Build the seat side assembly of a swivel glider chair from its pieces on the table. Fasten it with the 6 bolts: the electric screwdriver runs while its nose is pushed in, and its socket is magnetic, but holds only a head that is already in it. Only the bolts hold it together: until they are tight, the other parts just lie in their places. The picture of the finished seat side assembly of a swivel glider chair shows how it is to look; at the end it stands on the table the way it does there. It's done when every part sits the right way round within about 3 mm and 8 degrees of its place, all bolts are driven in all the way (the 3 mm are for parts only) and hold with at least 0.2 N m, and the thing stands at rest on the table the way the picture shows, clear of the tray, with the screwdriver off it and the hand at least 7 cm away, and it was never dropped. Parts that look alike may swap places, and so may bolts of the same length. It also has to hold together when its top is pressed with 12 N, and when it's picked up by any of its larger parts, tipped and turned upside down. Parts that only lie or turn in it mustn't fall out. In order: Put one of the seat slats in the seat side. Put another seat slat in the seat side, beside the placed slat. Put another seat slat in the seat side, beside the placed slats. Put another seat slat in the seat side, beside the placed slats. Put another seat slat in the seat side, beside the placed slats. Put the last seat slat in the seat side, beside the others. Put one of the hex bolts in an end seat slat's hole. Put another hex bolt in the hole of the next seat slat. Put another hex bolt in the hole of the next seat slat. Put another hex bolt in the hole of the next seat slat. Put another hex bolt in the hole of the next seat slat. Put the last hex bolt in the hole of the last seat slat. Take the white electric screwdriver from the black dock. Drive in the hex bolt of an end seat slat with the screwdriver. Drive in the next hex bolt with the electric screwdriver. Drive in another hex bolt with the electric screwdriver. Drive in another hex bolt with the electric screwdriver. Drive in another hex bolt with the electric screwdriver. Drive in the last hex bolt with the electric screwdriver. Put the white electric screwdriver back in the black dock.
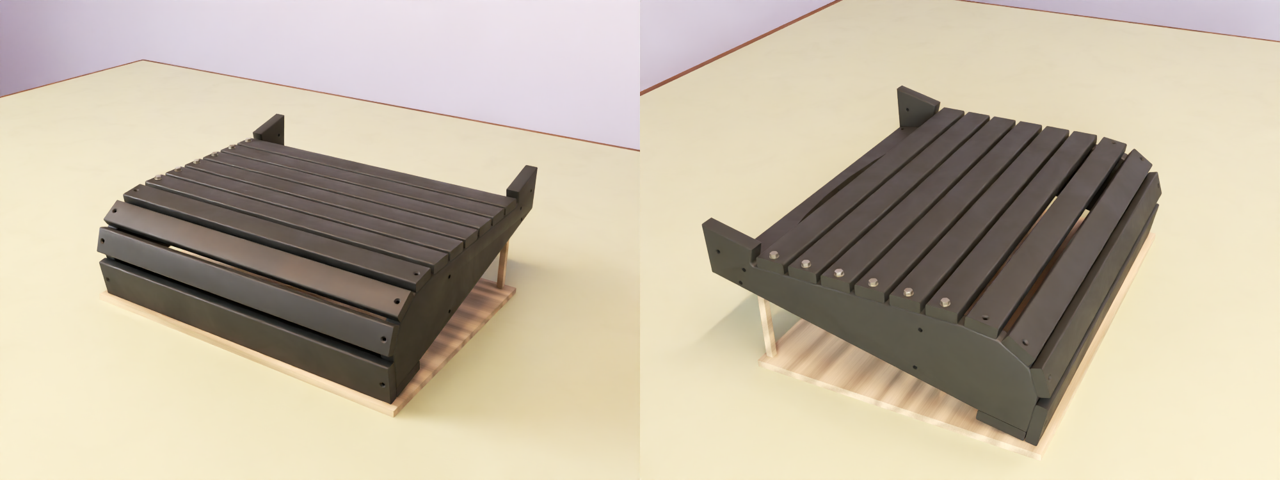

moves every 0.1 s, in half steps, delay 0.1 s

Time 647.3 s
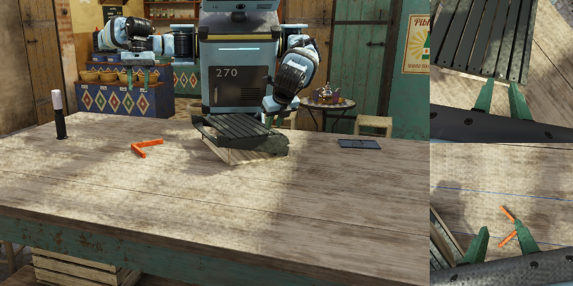C519 R431565589499597474400500501044e385529662 L548593568488584553593491535026e582536610

L514498507502484492500
L521498511503480490500
L525496513505476489500e548478502
L528496515506472488500
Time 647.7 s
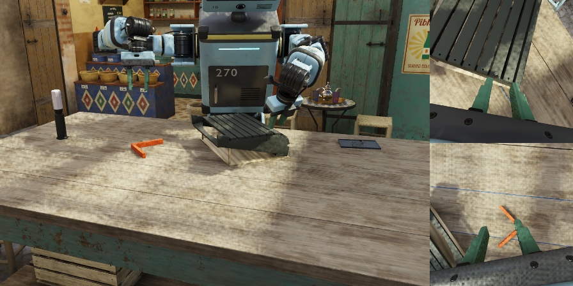C519 R431565589499597474400500501044e385529662 L551593569487584553589487543030e590534610

L532496516505470487500
L532494516505468487500
L534496517507468486500
L531498518509470487500
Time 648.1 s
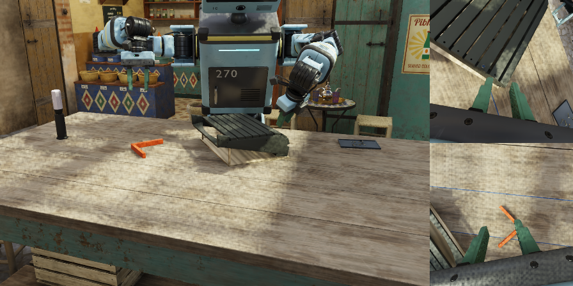C519 R431565589499597474400500501044e385530662 L558592573483583553574475563030e602529611

L531496518507470486500
L531496518508468484500e538482513
L530498515509468487500
L530498515509470487500
